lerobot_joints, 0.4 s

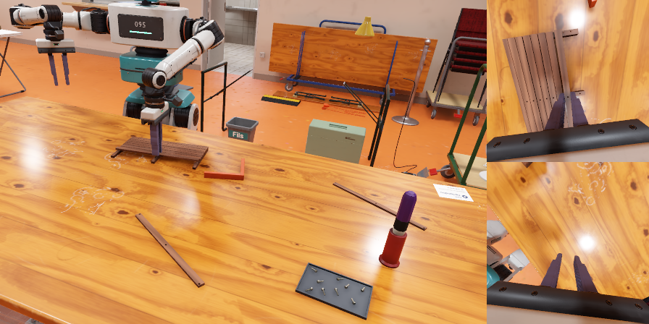R joints 91 61 -81 123 -84 98 22, 375 -250 178, 0 0 -100, 64 -77 0, 30. L joints 97 25 -126 61 -67 65 119, 587 235 31, 0 0 -100, 100 0 0, 15. Torso joints 323. Base. Camera 1671 690 570, -89 -12 -44, -16 98 7
{"right_j1.pos": 91.2, "right_j2.pos": 61.1, "right_j3.pos": -81.3, "right_j4.pos": 122.6, "right_j5.pos": -84.2, "right_j6.pos": 97.8, "right_j7.pos": 22.1, "right_grip.pos": 23, "left_j1.pos": 96.9, "left_j2.pos": 24.7, "left_j3.pos": -125.9, "left_j4.pos": 61.4, "left_j5.pos": -66.7, "left_j6.pos": 64.9, "left_j7.pos": 119.3, "left_grip.pos": 12, "t1.pos": 322.9, "forward.pos": 0.0, "left.pos": 0.0, "turn_left.pos": 0.0}

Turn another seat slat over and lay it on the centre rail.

{"right_j1.pos": 91.2, "right_j2.pos": 61.1, "right_j3.pos": -81.3, "right_j4.pos": 122.6, "right_j5.pos": -84.2, "right_j6.pos": 97.8, "right_j7.pos": 22.1, "right_grip.pos": 23, "left_j1.pos": 96.7, "left_j2.pos": 24.9, "left_j3.pos": -126.1, "left_j4.pos": 61.9, "left_j5.pos": -67.0, "left_j6.pos": 64.4, "left_j7.pos": 119.6, "left_grip.pos": 0, "t1.pos": 322.9, "forward.pos": 0.0, "left.pos": 0.0, "turn_left.pos": 0.0}
